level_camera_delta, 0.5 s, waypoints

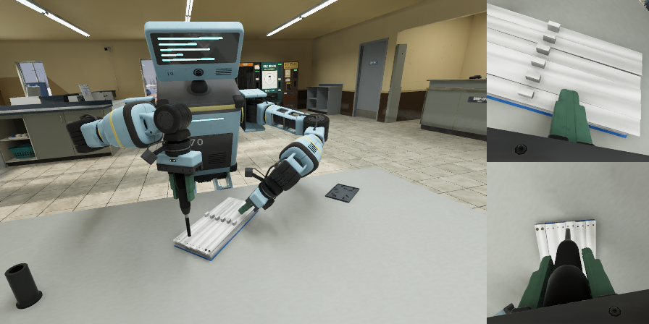R -174 286 581, 0 100 0, -93 0 36, 34. L -21 420 720, -65 71 29, 41 0 91, 0. Base. Camera 474, -1 32 95, 100 4 0

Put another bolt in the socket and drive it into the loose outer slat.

R460483525500500499466 L534471514498464493500 B500500500
